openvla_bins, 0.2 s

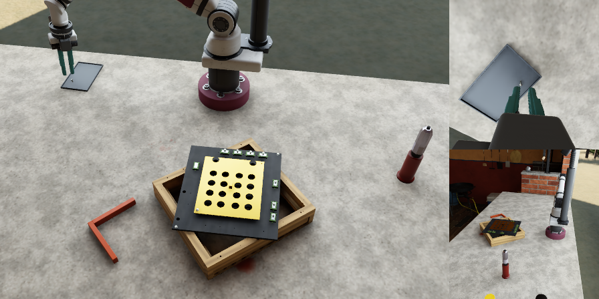R -530 -267 1501, -10 73 68, -88 25 -40, 14. Camera 966, 0 -68 -73

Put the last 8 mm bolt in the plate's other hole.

128 132 136 127 129 129 45
